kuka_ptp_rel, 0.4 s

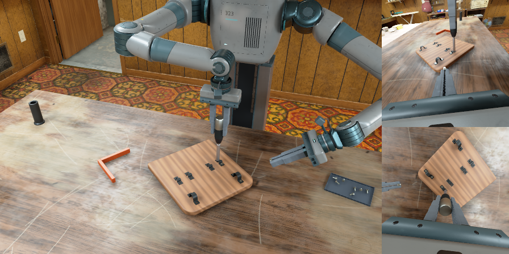R joints 90 14 -94 104 -91 86 90, 531 21 162, -1 0 -100, 0 -100 0, 32. L joints 36 65 -57 107 119 -40 111, 540 225 78, 21 -83 -51, -97 -25 0, 3. Torso joints 693. Base. Camera 1486 259 857, -77 -28 -57, -33 94 -1

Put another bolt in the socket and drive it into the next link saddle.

R: PTP_REL {A1 1.45, A2 0.20, A3 1.13, A4 0.34, A5 1.66, A6 1.11, A7 0.04}
R: GRIP(22.0)
L: PTP_REL {A1 -0.04, A2 0.09, A3 0.01, A4 0.15, A5 -0.04, A6 0.09, A7 0.04}
L: GRIP(0.4)
